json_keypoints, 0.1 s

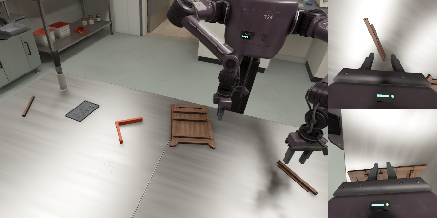R 409 -69 816, 1 0 -100, 95 31 1, 24. L 602 236 841, -1 0 -100, 37 -93 0, 50. Base. Camera 1313 -59 1490, -76 -24 -60, -33 94 4
{"right": {"points": [407.7, -69.3, 936.0, 388.1, -75.6, 815.7, 429.8, -62.0, 816.2]}, "left": {"points": [602.4, 236.3, 960.5, 614.6, 203.4, 840.6, 588.9, 268.3, 840.5]}, "base": [0.0, 0.0, 0.000]}

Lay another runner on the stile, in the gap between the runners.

{"right": {"points": [407.6, -69.3, 936.3, 388.0, -75.5, 816.0, 429.7, -62.0, 816.5]}, "left": {"points": [610.5, 252.6, 956.8, 632.8, 225.4, 836.9, 588.7, 279.6, 836.8]}}
